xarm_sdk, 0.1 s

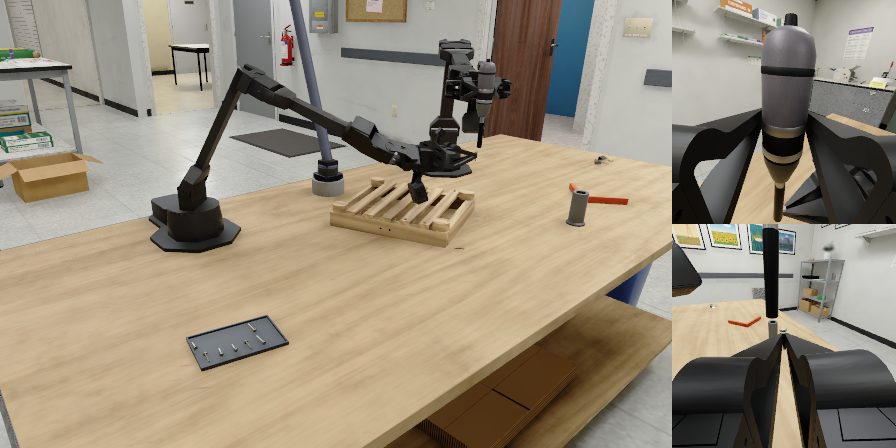R 503 21 210, 46 88 -11, 89 -45 8, 2. L 506 42 354, 72 -69 3, -69 -72 0, 35. Camera 1199 -960 512, -71 59 -37, 64 77 0
right.set_servo_cartesian([502.7, 21.0, 210.0, 143.5, -82.2, 99.2])
right.set_gripper_position(22)
left.set_servo_cartesian([505.9, 42.3, 354.5, -3.9, -88.5, 140.3])
left.set_gripper_position(451)

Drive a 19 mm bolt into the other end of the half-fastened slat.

right.set_servo_cartesian([500.1, 32.5, 210.4, 172.4, -84.1, 69.3])
right.set_gripper_position(0)
left.set_servo_cartesian([505.9, 42.3, 354.4, -3.7, -88.4, 140.1])
left.set_gripper_position(322)
